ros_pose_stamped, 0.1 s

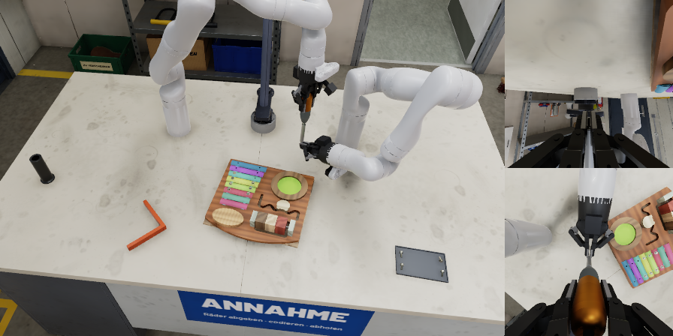R 169 151 268, 1 2 -100, 77 -64 0, 34. L 185 167 89, -64 -64 -43, 71 -71 0, 4. Camera 1191 87 1103, -65 -7 -75, -11 99 0
right_pose: {position: {x: 0.1693, y: 0.1511, z: 0.2678}, orientation: {x: -0.906, y: -0.422, z: -0.007, w: 0.006}}
right_gripper: {position: 0.0340}
left_pose: {position: {x: 0.1855, y: 0.1672, z: 0.0886}, orientation: {x: 0.780, y: 0.324, z: -0.494, w: 0.204}}
left_gripper: {position: 0.0038}

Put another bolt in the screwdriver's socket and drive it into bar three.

right_pose: {position: {x: 0.1695, y: 0.1502, z: 0.2675}, orientation: {x: -0.906, y: -0.422, z: -0.007, w: 0.006}}
right_gripper: {position: 0.0000}
left_pose: {position: {x: 0.1855, y: 0.1673, z: 0.0895}, orientation: {x: 0.780, y: 0.324, z: -0.494, w: 0.204}}
left_gripper: {position: 0.0178}
